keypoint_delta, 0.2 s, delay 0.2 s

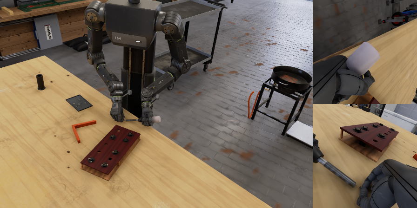R -111 1030 1289, 36 93 -8, -23 0 -97, 0, tips 15 33 90, 16 43 91, 5 37 58, -8 35 52, -17 33 47. L 30 975 1205, -19 -11 -98, -39 -91 18, 0, tips 29 -53 86, 17 -30 59, 5 -29 59, -8 -25 56, -18 -25 53. Base. Camera 1787, 4 57 82, 100 -8 0

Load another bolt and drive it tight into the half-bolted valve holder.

R500500500t500503499i501497499m500500498r500500498l500501499 L497499499499501500499501500t499498499i501491488m500492490r499490488l499492485 B500500500
